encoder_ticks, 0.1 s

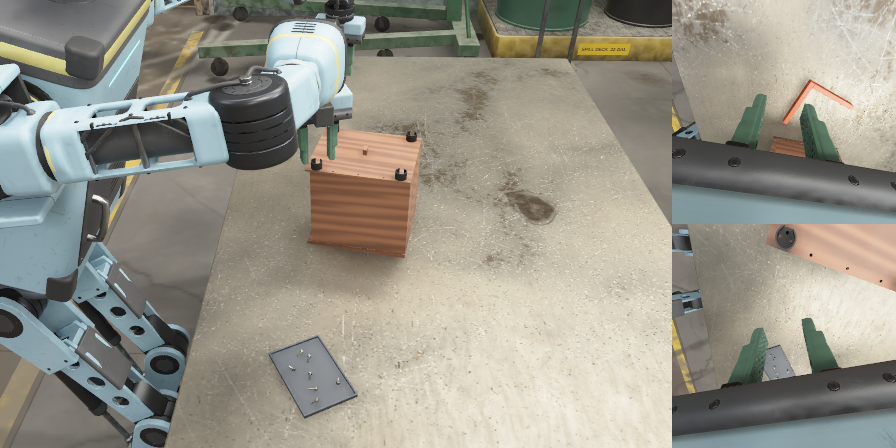R joints 116 4 -95 88 -82 86 -25, 430 59 265, -1 0 -100, 94 33 -1, 38. L joints 97 74 -80 88 -93 90 -88, 459 520 222, 0 0 -100, 98 -19 0, 37. Torso joints 471. Base. Camera 487 -961 881, -2 80 -60, 100 2 0
3364,2088,966,3052,1117,3024,1764,38,3153,2893,1141,3053,991,3070,1052,37,471,0,0,2048

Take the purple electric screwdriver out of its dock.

3364,2082,966,3045,1118,3026,1763,38,3151,2894,1141,3048,992,3066,1047,37,471,2,-19,2048
